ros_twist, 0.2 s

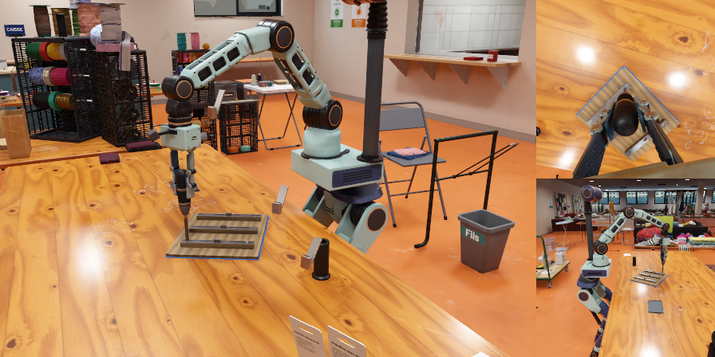R 579 171 185, 1 -1 -100, 50 -87 1, 35. Base. Camera 881 1400 620, -39 -86 -31, -91 42 -2

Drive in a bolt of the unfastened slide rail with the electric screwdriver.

twist: {linear: {x: 0.000, y: 0.000, z: 0.000}, angular: {x: 0.00, y: 0.00, z: 0.00}}
gripper: {position: 0.025}
cmd_vel: {linear: {x: 0.000, y: 0.000}, angular: {z: 0.00}}
